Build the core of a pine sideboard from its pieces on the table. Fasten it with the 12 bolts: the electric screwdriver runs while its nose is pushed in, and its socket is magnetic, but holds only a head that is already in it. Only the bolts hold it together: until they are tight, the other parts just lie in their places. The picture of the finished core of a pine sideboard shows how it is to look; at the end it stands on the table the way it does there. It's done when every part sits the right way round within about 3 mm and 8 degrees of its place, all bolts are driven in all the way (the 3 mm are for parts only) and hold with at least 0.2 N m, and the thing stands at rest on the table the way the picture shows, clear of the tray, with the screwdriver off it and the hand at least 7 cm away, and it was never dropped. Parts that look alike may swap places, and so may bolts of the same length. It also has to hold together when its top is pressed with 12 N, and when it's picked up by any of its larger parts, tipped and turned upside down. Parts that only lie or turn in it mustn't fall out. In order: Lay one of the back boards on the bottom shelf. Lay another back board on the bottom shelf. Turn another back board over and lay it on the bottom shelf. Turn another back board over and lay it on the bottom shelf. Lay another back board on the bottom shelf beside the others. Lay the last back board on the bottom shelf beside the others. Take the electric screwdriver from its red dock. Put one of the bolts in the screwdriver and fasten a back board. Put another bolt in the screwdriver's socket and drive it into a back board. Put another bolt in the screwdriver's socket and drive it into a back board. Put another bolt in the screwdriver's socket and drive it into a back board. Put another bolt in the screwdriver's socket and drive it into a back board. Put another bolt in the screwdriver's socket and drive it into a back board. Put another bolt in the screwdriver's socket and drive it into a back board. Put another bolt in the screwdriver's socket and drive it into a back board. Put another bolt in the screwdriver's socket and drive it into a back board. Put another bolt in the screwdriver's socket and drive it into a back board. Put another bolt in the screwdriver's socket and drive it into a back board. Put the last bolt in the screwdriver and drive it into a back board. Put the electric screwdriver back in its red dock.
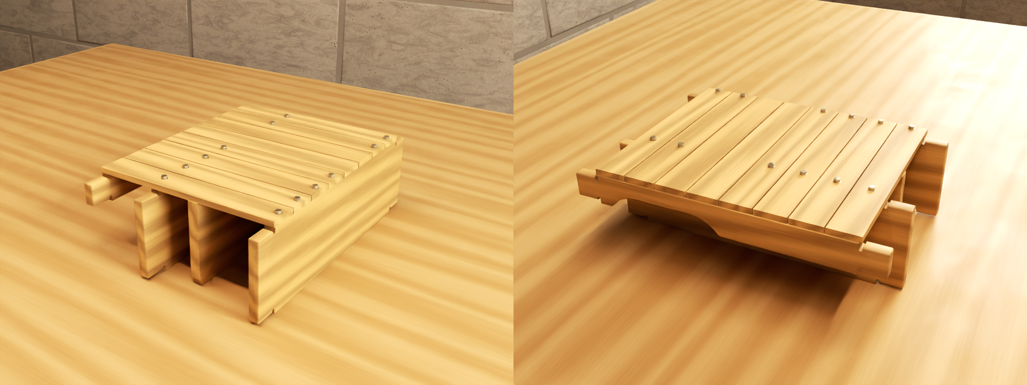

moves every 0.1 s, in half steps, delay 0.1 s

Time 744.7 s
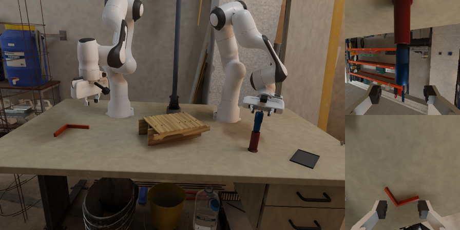C519 R406581509500600500455500411046e429463604 L613585512458534416590501456064e575468587

hold
hold
hold
hold
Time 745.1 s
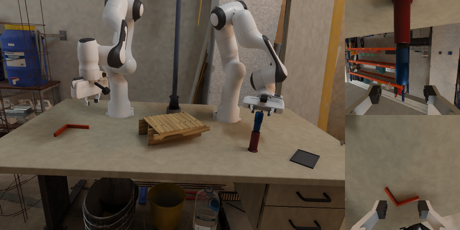C519 R406581509500600500455500411046e429463604 L613585513458533415590501456064e575468587

hold
hold
hold
hold
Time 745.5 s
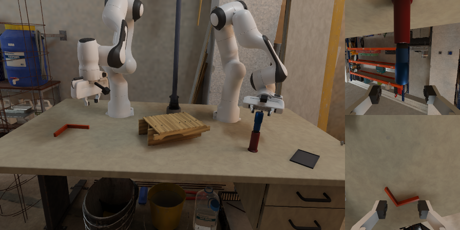C519 R406581509500600500455500411046e429463604 L613585513458533415590501456064e575468587

hold
hold
hold
hold
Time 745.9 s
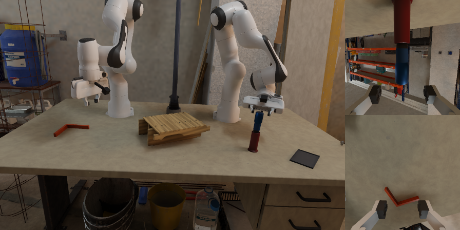C519 R406581509500600500455500411046e429463604 L613585513458533415590501456064e575468587

done
